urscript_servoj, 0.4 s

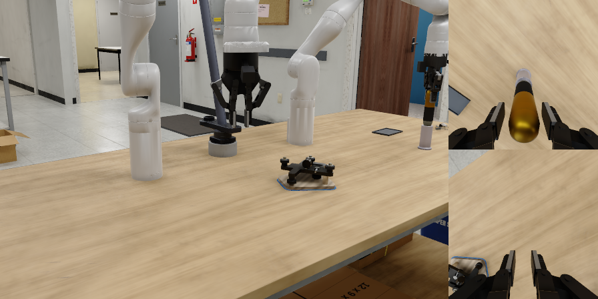R joints -22 20 -33 99 12 65 135, 461 -305 1001, 0 0 -100, -49 -87 0, 22. L joints -79 39 -61 94 -144 -68 145, 393 632 955, 0 0 -100, 71 -71 0, 50. Camera 1216 -934 1189, -76 59 -26, 61 79 0
servoj([-0.3764, 0.3470, -0.5816, 1.7280, 0.2054, 1.1284, 2.3570]) # right
rq_move(191) # right
servoj([-1.3767, 0.6829, -1.0606, 1.6489, -2.5083, -1.1920, 2.5241]) # left
rq_move(104) # left

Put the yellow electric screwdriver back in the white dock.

servoj([-1.3935, 0.6443, -1.0980, 1.5845, -2.5503, -1.2801, 2.5601]) # left
